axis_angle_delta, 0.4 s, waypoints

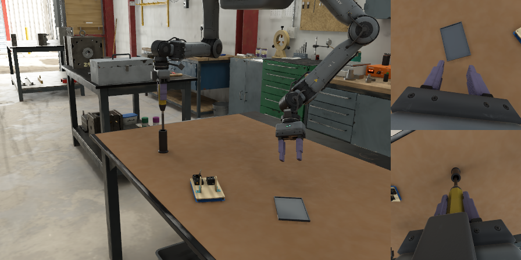R 349 -195 262, 0 0 -100, -33 -95 0, 32. L 223 418 132, 44 41 -80, 38 -89 -25, 50. Base. Camera 1229 1146 594, -60 -75 -29, -78 62 1

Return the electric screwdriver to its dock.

right position: -0.2 -0.1 -5.3; gripper: 0.0
left position: 0.0 0.0 0.0
